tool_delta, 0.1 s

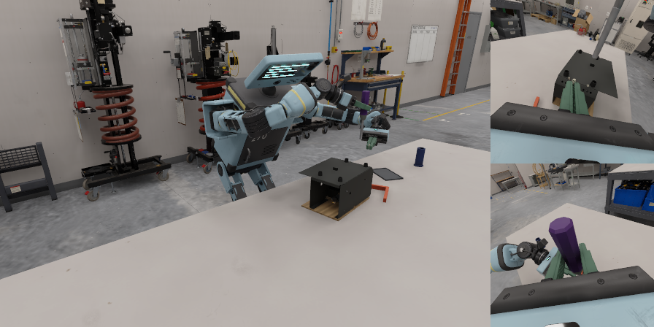R 495 235 1257, 92 38 -4, -4 0 -100, 27. L 539 415 1284, -53 29 -80, -83 -2 55, 2. Base. Camera 624, -1 35 94, 100 4 0

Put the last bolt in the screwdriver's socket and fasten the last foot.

R500500500500500500473 L515513514474511507501 B500500500
